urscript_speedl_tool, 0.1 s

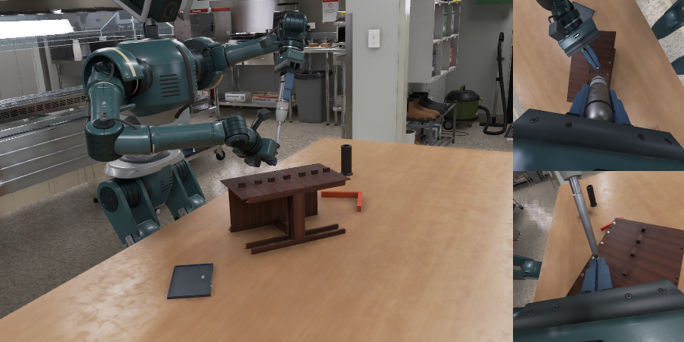R 21 395 1371, 42 58 70, 86 0 -51, 2. L 64 232 1445, -20 92 -34, -29 27 92, 34. Base. Camera 595, -2 29 96, 100 5 0

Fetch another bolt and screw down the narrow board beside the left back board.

speedl(in_tool([0.003, 0.001, -0.003, 0.00, 0.00, 0.00]), a=5) # right
rq_move(255) # right
speedl(in_tool([0.007, -0.008, 0.018, 0.00, 0.00, 0.00]), a=5) # left
rq_move(255) # left
set_base([0.000, 0.000, 0.00])
